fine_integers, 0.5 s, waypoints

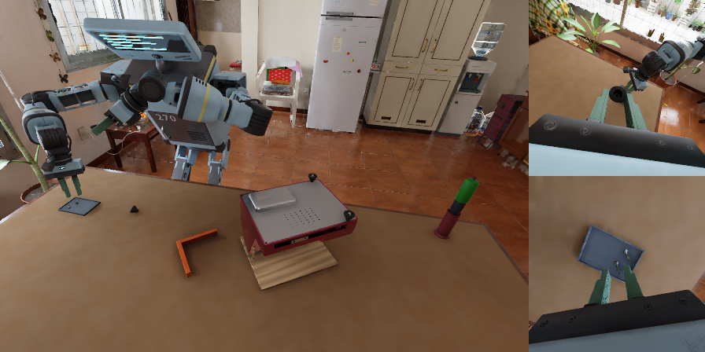R 526 -229 47, 17 12 -98, 60 -80 0, 24. L 549 9 343, 26 -78 -57, -95 -31 0, 28. Base. Camera 1137 600 649, -82 -15 -55, -20 98 3
52566,-22890,4733,-29069,-9629,-3052,2425,54893,851,34291,19302,-13980,10169,2781,0,0,0

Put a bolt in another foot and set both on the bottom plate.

53363,-22209,3226,-29071,-9630,-3060,1515,54885,855,34278,19306,-13983,10164,47,-1,11,0
